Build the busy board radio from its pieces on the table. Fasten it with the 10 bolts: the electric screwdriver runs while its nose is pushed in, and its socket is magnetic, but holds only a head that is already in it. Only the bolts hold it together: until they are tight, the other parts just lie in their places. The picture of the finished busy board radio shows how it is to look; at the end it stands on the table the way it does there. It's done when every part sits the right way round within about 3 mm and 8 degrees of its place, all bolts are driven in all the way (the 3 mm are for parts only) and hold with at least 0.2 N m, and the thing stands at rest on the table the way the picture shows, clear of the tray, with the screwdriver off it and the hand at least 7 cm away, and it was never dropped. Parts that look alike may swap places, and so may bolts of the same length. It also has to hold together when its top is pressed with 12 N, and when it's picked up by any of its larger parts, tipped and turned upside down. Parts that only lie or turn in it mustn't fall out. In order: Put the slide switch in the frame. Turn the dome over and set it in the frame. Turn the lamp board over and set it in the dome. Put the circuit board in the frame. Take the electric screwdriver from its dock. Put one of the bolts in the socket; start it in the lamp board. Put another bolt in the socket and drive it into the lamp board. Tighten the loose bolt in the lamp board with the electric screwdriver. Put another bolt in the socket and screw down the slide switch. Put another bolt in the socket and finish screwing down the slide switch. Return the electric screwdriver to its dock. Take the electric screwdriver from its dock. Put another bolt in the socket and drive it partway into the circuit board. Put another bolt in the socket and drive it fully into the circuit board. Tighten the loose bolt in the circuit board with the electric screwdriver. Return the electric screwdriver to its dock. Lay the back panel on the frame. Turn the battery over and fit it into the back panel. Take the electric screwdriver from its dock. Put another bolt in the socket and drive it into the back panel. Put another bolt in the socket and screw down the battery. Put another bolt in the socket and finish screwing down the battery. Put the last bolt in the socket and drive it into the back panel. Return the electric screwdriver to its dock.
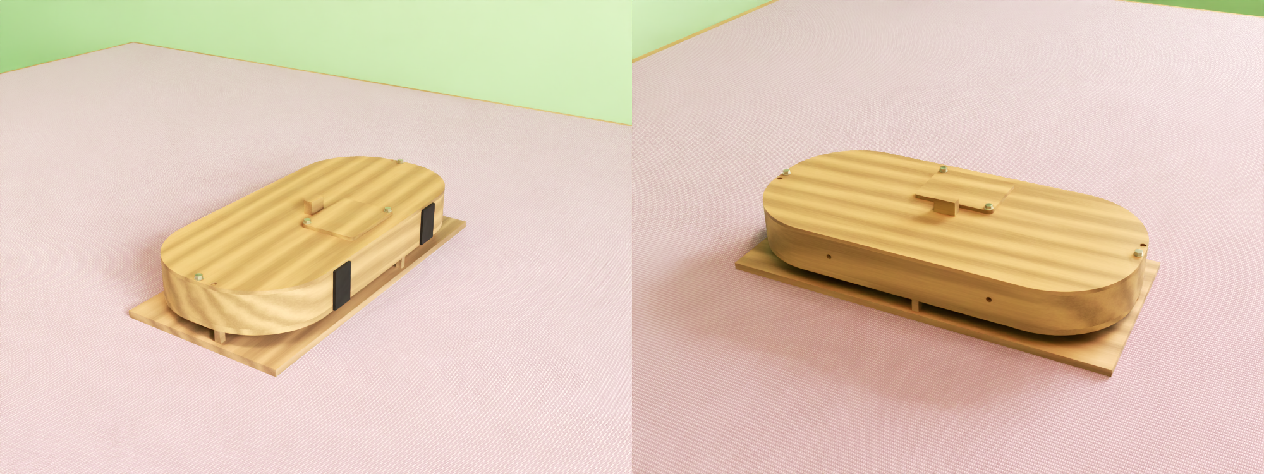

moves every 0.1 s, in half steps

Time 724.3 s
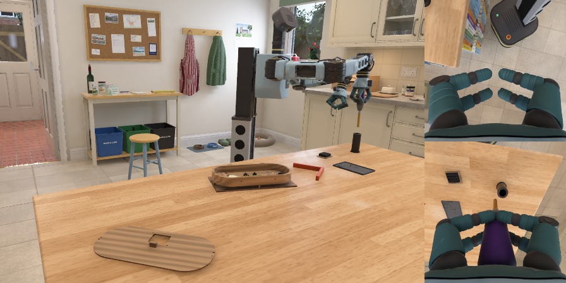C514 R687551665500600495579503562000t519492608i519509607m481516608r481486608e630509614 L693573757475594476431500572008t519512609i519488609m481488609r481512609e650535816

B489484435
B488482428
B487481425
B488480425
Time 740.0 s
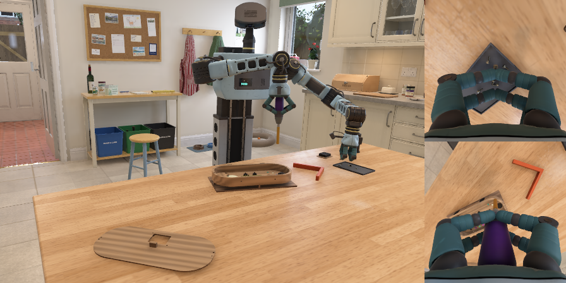C514 R569554579506600502598494480000t519493608i519509607m481516608r481486608e491512590 L654609606491600497520505598000t519505608i519496608m481495608r481505608e660547684

R531534559516472463500 L453500531491472525500t500496497i500506495m500507495r500493495
R535540565518468458500 L448500534492468530500t500498498i500504497m500504497r500496497
R536544569517466453500 L444500536491466533500t500499499i500502498m500502498r500498498
R538542572516466452500 L443498537492466534500
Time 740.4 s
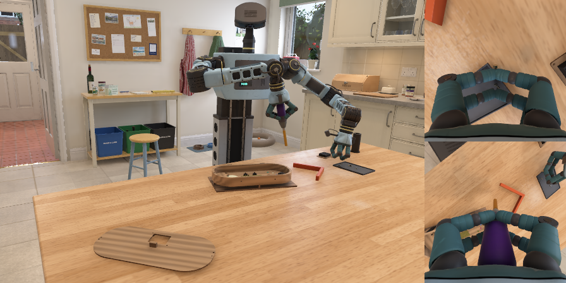C514 R575561590527595514596473496000t519493608i519509607m481516608r481486608e486521591 L646610611476597489501512599000t519505608i519495608m481494608r481506608e661546693

R538540572513468449500 L441496538493468536500m500503498r500497498
R539538570511470450500 L441496538496468537500t500498499
R537534566508472452500 L442496540496468539500i500503498m500505497r500495497
R536534560506476458500 L442498540496468539500t500497498i500504497
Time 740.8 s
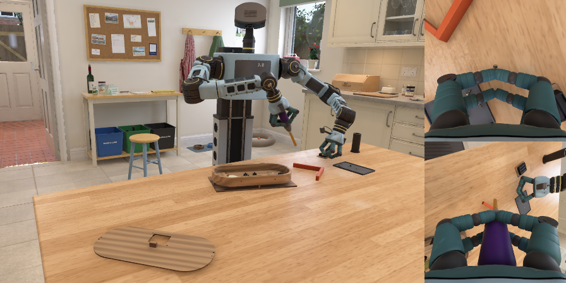C514 R583568602549583527584447510000t519493608i519508607m481515608r481486608e481532595 L635609617460589479479513597000t519505608i519495608m481494608r481506608e662544704

R535534554504480463500 L442498540499470539500i500505496m500506496r500494496
R533534546504484470500e503538517 L443498537500472537500t500496498
R530530536503488477500i500487488 L447498532501476534500m500506496r500494496
R524524526501492486500 L453500526501480530500t500497499i500504497m500505497r500495497
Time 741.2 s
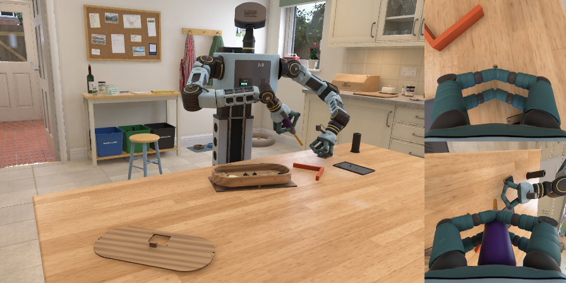C514 R589573609559573535573433517000t519493608i519508607m481515608r481486608e481540598 L626609623448580471462508592000t519504608i519495608m481494608r481506608e663541712

R516518516 L462500522501484527500t500499499i500503498m500503498r500497498
R510512510500498496500 L469498515500488521500m500504498r500496498
R505506509 L477498513501492513500t500498499
R501502506 L484498509500494509500t500498499
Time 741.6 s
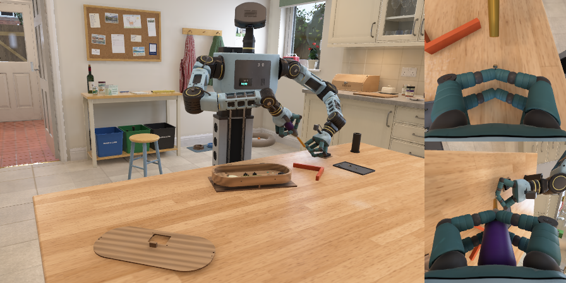C514 R592576612562570537569430518000t519493608i519508607m481515608r481486608e482542599 L620609626439572466453501588000t519504608i519495608m481494609r481506609e662541715

hold
L495498503
R498498501
hold
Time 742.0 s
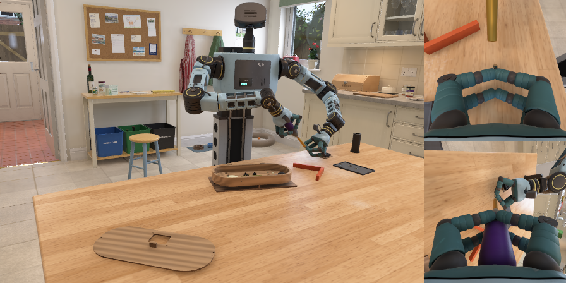C514 R592577612562570537568429518000t519493608i519508607m481515608r481486608e483542599 L619608627438570465451500587000t519504608i519495608m481494609r481506609e662541716

Lm500505497
Li500505497m500505496r500495496
Lt500497498m500506496r500494496
Li500506496
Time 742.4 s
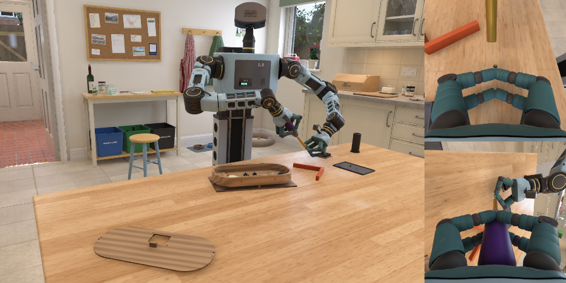C514 R592577612562570537568429518000t519493608i519508607m481515608r481486608e483542599 L619608627438570465451500587000t519504609i519495609m481494609r481506609e662541716

Lt500496497i500506495m500507495r500493495
R500502504 Li500507495m500508495r500492495
R505506509 Li500507494m500508494r500492494
R512514514 Lt500495496i500508494m500509494r500491494
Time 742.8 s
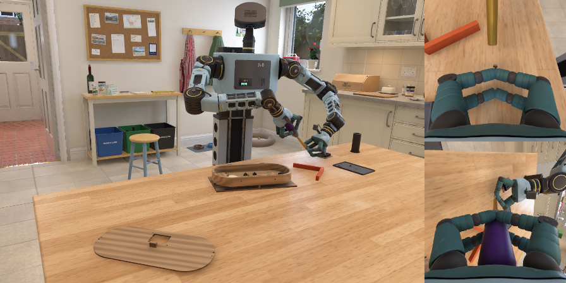C514 R593577613562570537568429518000t519493608i519508607m481515608r481486608e483542599 L619608627438570465451500587000t519504609i519495609m481495609r481505609e662541716

R517520518 Li500509493m500509493r500491493
R514520517 Lt500494496m500510493r500490493
R511516515 Lt500495496i500508494m500508494r500492494
R505510509 Lt500497498i500505497m500505497r500495497
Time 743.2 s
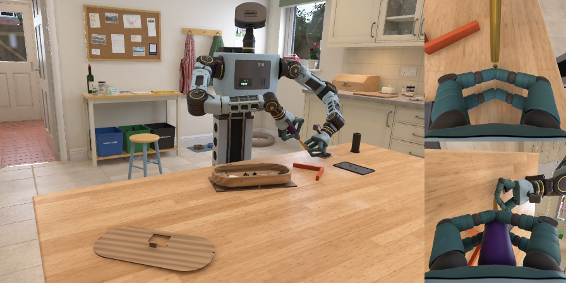C514 R596581615562570537568429518000t519493608i519508607m481515608r481486608e486544600 L619608627438570465451500587000t519504609i519496609m481495609r481505609e662541716

R501506506 Lt500498498i500503497m500504497r500496497
R499502503 L498498501
R499500503
R498500501483482491500 Lt500498499
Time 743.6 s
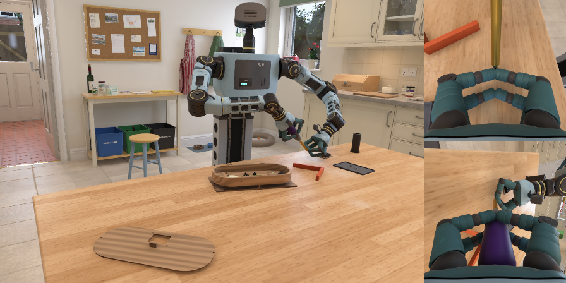C514 R596582616562570537568429519000t519493608i519508607m481515608r481486608e486545600 L619608627438570465451500587000t519504608i519495608m481494609r481506609e662541716

R498500501459456477500
R498500501443436468500
R498500501439430465500 Li500504497
R498498501453446474500 Lt500497498i500505497m500506496r500494496
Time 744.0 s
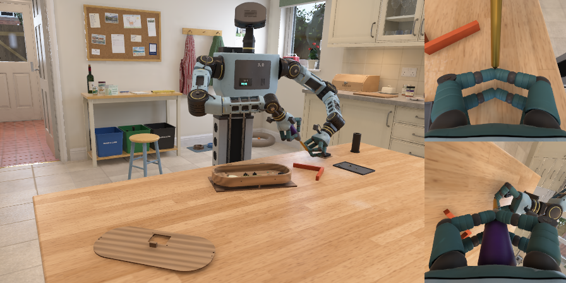C514 R597582615561570537542432560000t519493608i519508607m481515608r481486608e487544600 L619608627438570465451500587000t519504609i519495609m481494609r481506609e662541716

Li500506496
R497496502510512506500 Lt500496497m500507495r500493495
R497496504547554526500 Li500507495
R497496504574584541500e498502501 Lm500508494r500492494
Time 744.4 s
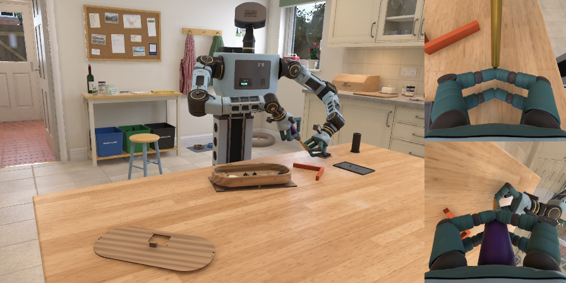C514 R597582616561570537551430550000t519493608i519508607m481515608r481486608e487545600 L619608627438570465451500587000t519504609i519495609m481494609r481506609e662541716

R498496505584596547500 Lt500495496i500508494
R499494503586598548500 Lm500509493r500491493
R499494503586598548500 Li500509493
R499496503566574536500 Lt500494495m500510492r500490492
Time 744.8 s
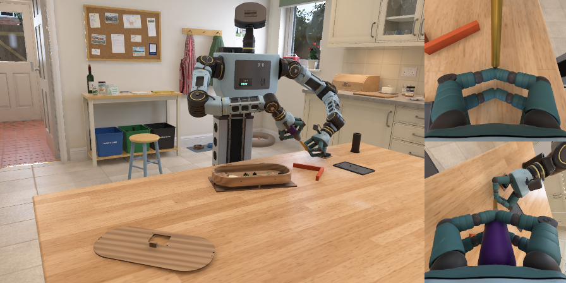C514 R597581617562569536577438484000t519493608i519508607m481515608r481486608e487545601 L619608627438570465451500587000t519504609i519495609m481495609r481505609e662541716

R499498503537542521500 Li500510492
R498500501496496497500 Lt500493494i500511491m500511491r500489491
R498500501463458479500
R497500502443434468500 Li500512490m500512490r500488490
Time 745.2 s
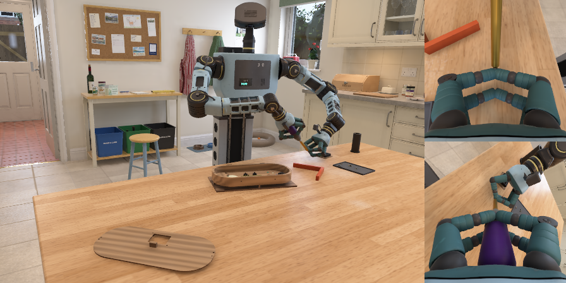C514 R597582617563569536578440480000t519493608i519508607m481515608r481486608e487546601 L619608627438570465451500587000t519504609i519495609m481495609r481505609e662541716

R497502502439430465500 Lt500492493m500512489
R497502502453446474500 Lm500513489r500487489
Lt500494495i500509492m500510492r500490492
R496496500 Lt500495496i500507494m500508494r500492494
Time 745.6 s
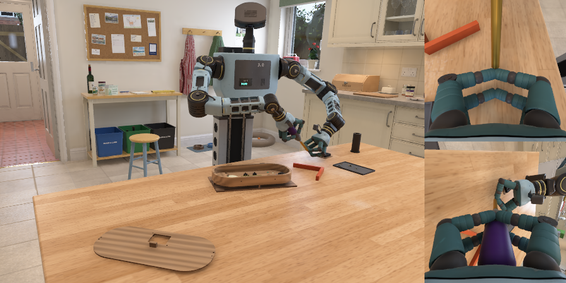C514 R597582616562569537569429518000t519493608i519508607m481515608r481486608e487546601 L619608627438570465451500587000t519504609i519495609m481495609r481505609e662541716

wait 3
Li500508494
Li500509493m500509493r500491493
Lt500494495m500510492r500490492
Li500510492
Lm500511491r500489491
Lt500493494i500511491
Lm500512490r500488490
Lt500492494i500512490
R498498501 Lt500492493i500512489m500513489r500487489
Li500513489
Lt500491493i500513488m500514488r500486488
R498498501 Lt500491492i500514487m500514487r500486487
Lt500492494i500512490m500512490r500488490
Lt500497498i500505497m500505497r500495497
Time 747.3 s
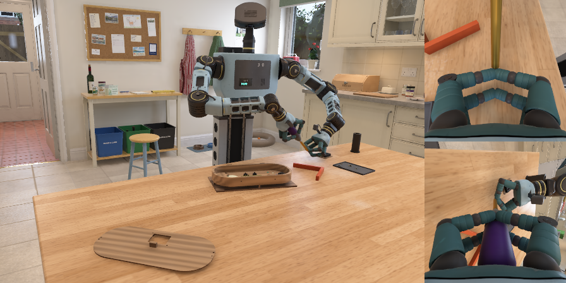C514 R597582616562570537569430518000t519493608i519508607m481515608r481486608e487546601 L619608627438570465451500587000t519504609i519495609m481494609r481505609e662541716

R497498502 Lt500501500i500499500m500499500r500501500
Lt500503500i500497500m500497500r500503500
Lt500506500i500495500m500495499r500505499
Lt500509500i500492500m500494499r500506499
Lt500506500
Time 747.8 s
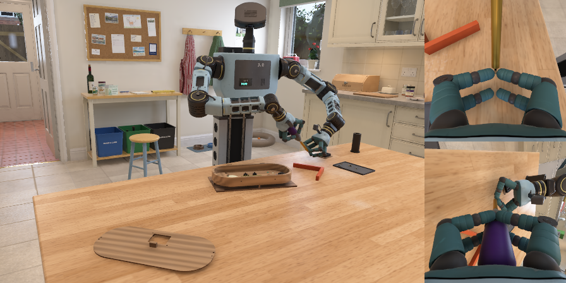C514 R597582616562570537569430518000t519493608i519508607m481515608r481486608e487546601 L619608627438570465451500587002t519509609i519491609m481490609r481510609e662541716

hold
hold
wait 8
R496494500
R492490498
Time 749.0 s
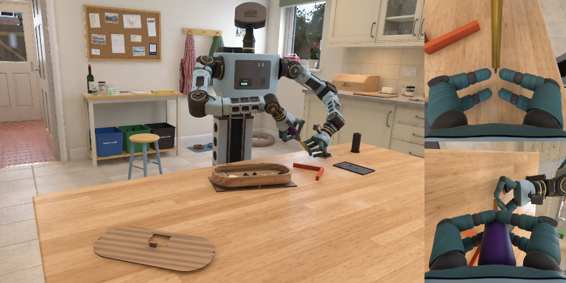C514 R597582616562570537569430518000t519493608i519508607m481515608r481486608e487546601 L619608627438570465451500587010t519513609i519487609m481487609r481513609e662541716

R486484496e490488494
R483480494
R480480493
R483482494
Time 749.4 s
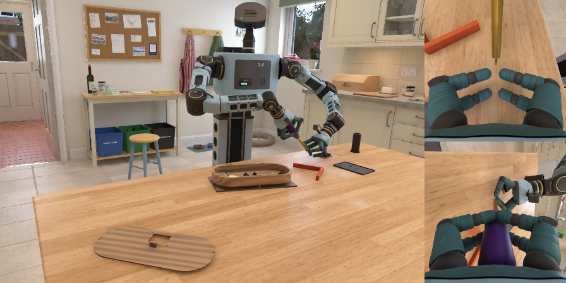C514 R594579615562570537569430518000t519493608i519508607m481515608r481486608e485544600 L619608627438570465451500587010t519513609i519487609m481487609r481513609e662541716

R487486493
hold
R496494500
hold
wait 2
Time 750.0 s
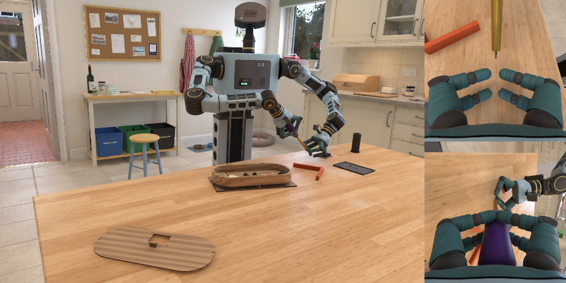C514 R593578614562570537569430518000t519493608i519508607m481515608r481486608e484543600 L619608627438570465451500587010t519513609i519487609m481487609r481513609e662541716

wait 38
R495492496499502503500 L502496503
R490484490499504507500 L505492504499502498500t500499500i500501500m500501500r500499500
R482470476501510513500 L512486505493510492500
R472456463503514521500 L519482501487520485500
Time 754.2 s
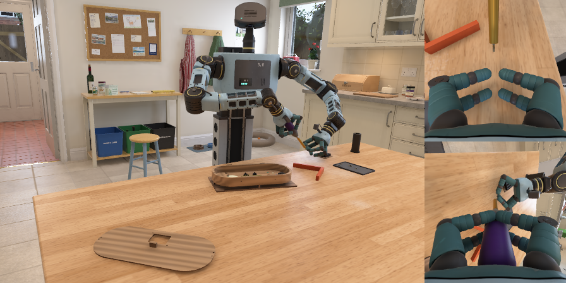C514 R592576613560572535572432516000t519493608i519508607m481515608r481486608e483541599 L620608627438571466452501588009t519512609i519487609m481488609r481512609e662540716

R462444445502522529500 L527482494476536474500
R455438431502526536500 L534484488467550466500
R447444418502530540500 L536488482460566458500
R442456409501534543500 L535490476456574451500
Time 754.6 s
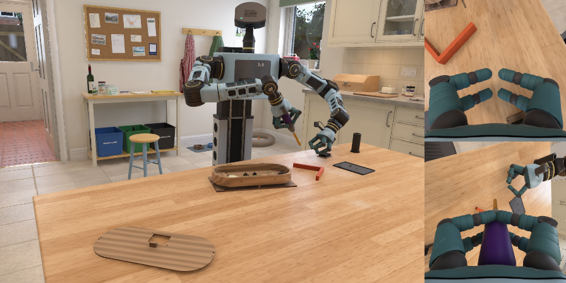C514 R585567602550582529585447504000t519494608i519508607m481515608r481486608e483533595 L626605625443576469479523595008t519512609i519488609m481488609r481512609e663538714

R436472403499536544500 L534494474457582448500
R433484398498538542500e501448486 L534498471458584450500
R431492397495538540500 L533500470461588451500
R431498397492538539500 L534498467464588452500
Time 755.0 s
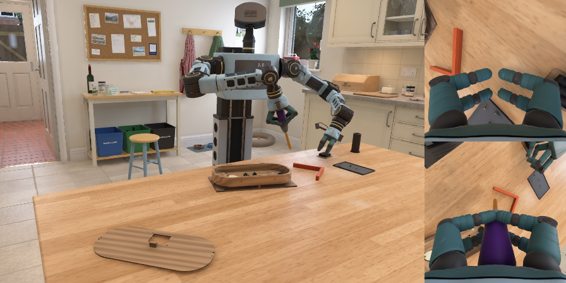C514 R574564584534592520594469485000t519494607i519508607m481515608r481486608e483524592 L632605620452584475535545582008t519512609i519488609m481488609r481512609e663541709

R429498398492540539500 L534498467467590454500
R427500399489540538500 L535496469468592456500
R430504400488540536500 L533496470472596458500
R435510406486536533500 L534496471475596459500
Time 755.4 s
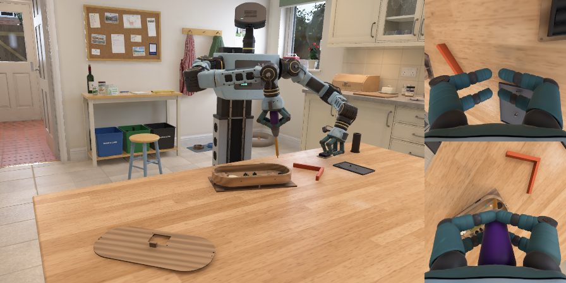C514 R562564567516598509593488464000t519494607i519508607m481515608r481486608e484519591 L638605614463591481582541540008t519512609i519488609m481488609r481512609e663544701

R448520419488532527500 L534496471477598460500
R462528436488526520500 L533496470480598461500
R475534459492518514500 L533498470484600463500
R484536479 L534500471488600466500
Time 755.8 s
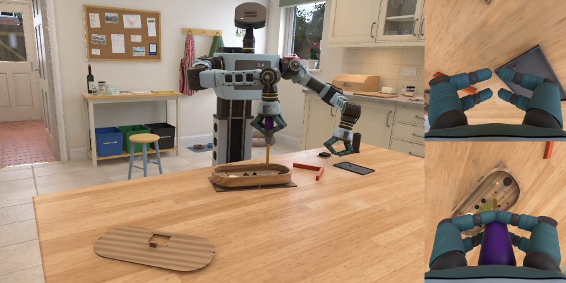C514 R555569554504600502586498449000t519494607i519508607m481515608r481486608e487518591 L645604609476596488596522481008t519512609i519488609m481488609r481512609e662545693

R491532491 L535502473491602468500
R495524498 L533502472494602469500
R498512501498500501500 L533502472497604470500
L534502471498604471500
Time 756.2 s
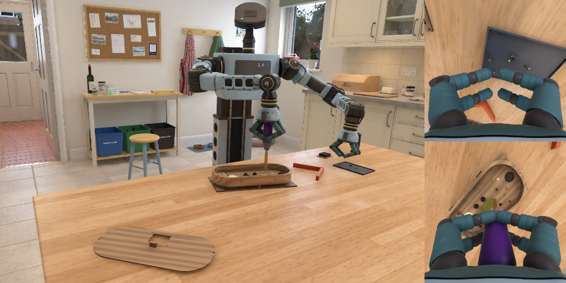C514 R554574553502600501586499448000t519494607i519508607m481515608r481486608e487520591 L650605605486599494575507434008t519512609i519488609m481488609r481512609e661544684

L532504475502598476500
L527510478504586479500
L519514485505568484500
L513518490502550487500
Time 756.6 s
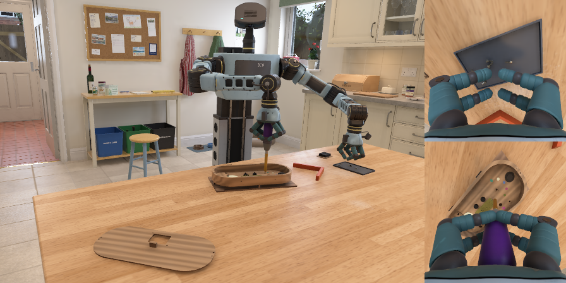C514 R554574553502600501586499448000t519494607i519508607m481515608r481486608e487520591 L656607601498600500528501404008t519512609i519488609m481488609r481512609e660543677

L509518495501530493500
L503516498500514496500
L501510502
hold
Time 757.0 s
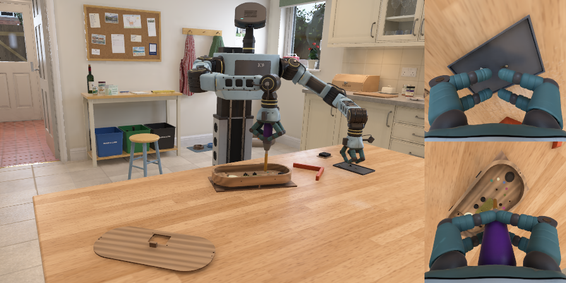C514 R554574553502600501586499448000t519494607i519508607m481515608r481486608e487520591 L658610599503600501510501401008t519512609i519488609m481488609r481512609e659544675

L499500503
hold
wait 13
R495498503
R490498503
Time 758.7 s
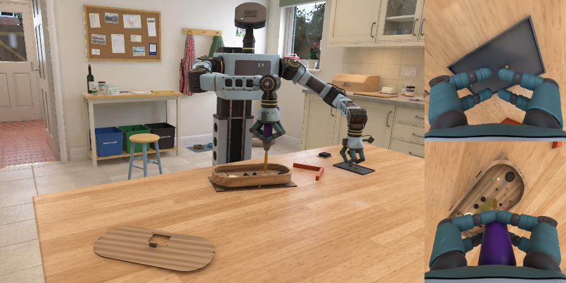C514 R554574553502600501586499448000t519494607i519508607m481515608r481486608e487520591 L658610599503600501510501401008t519512609i519488609m481488609r481512609e659544675

R484498504
R481498504e487494501
R481500504
R488504502
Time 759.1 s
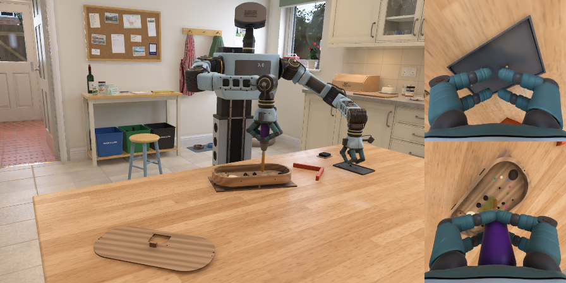C514 R551575553502600501586499448000t519494607i519508607m481515608r481486608e485520591 L658610599503600501510501401008t519512609i519488609m481488609r481512609e659544675

R496508505
R500508504
hold
R499502503
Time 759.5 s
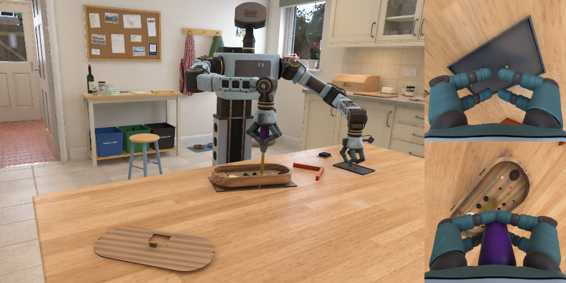C514 R551576554502600501586499448000t519494607i519508607m481515608r481486608e484520591 L658610599503600501510501401008t519512609i519488609m481488609r481512609e659544675

hold
hold
hold
Rm500484487
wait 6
R499496503
hold
R498494501
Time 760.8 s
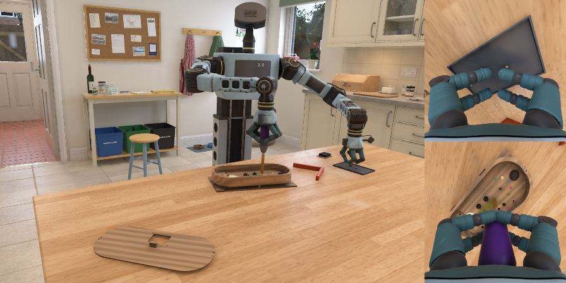C514 R551576554502600501586499448000t519494607i519508607m481515608r481486608e484520592 L658610599503600501510501401008t519512609i519488609m481488609r481512609e659544675

hold
R498496501
R498500501
R498502501
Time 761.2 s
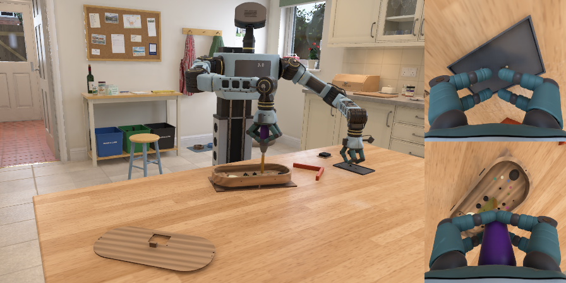C514 R551576554502600501586499448000t519494607i519508607m481515608r481486608e484520591 L658610599503600501510501401008t519512609i519488609m481488609r481512609e659544675

R497504502
R497502504
hold
hold
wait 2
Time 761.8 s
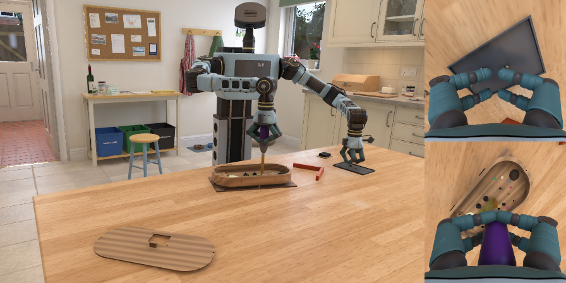C514 R551577554502600500586499448000t519494607i519508607m481515608r481486608e484520592 L658610600503600501510501401008t519512609i519488609m481488609r481512609e659544675

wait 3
R498500501
R498498501
R498496501
R497496502
hold
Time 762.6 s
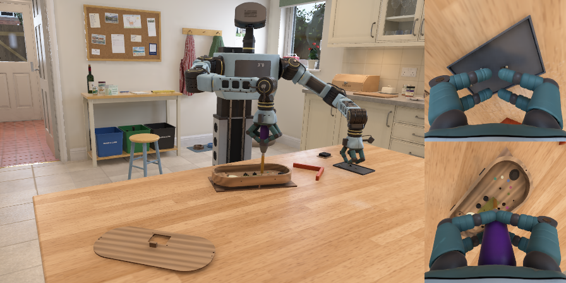C514 R551577553502600501586499448000t519494607i519508607m481515608r481486608e484520592 L658610599503600501510501401008t519512609i519488609m481488609r481512609e659544675

R497496502
R497498502
R497500502
R498502501
hold
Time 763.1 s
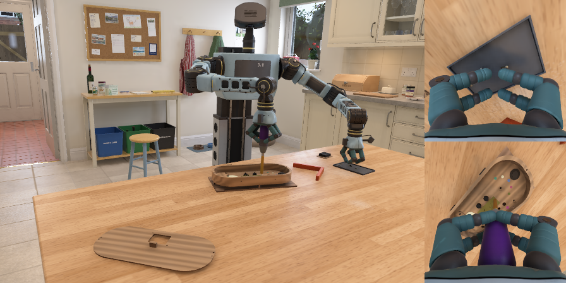C514 R551577553502600501586499448000t519494607i519508607m481515608r481486608e484520592 L658610599503600501510501401008t519512609i519488609m481488609r481512609e659544675

hold
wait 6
R498496501
R497494499
R497496499
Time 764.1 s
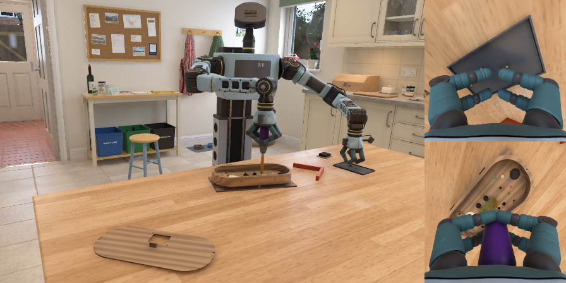C514 R551577553502600501586499448000t519494607i519508607m481515608r481486608e484521592 L658610599503600501510501401008t519512609i519488609m481488609r481512609e659544675

hold
R498500501
hold
R499500503
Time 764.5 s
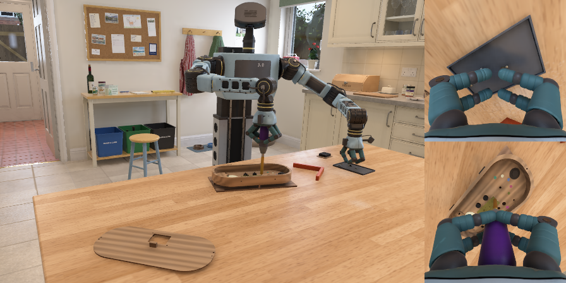C514 R551577553502600501586499448000t519494607i519508607m481515608r481486608e484521592 L658610599503600501510501401008t519512609i519488609m481488609r481512609e659544675

hold
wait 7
R497498502
R497500502
hold
